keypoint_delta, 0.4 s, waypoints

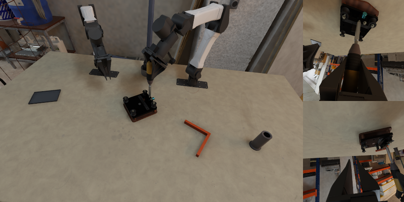R -223 486 626, 34 63 -70, 90 1 45, 16. L 3 417 560, -59 69 -41, 57 0 -82, 34. Camera 618, 1 73 69, 100 -1 0

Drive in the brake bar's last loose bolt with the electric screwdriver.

R500500500500500500500500500 L499502499495500509506500493
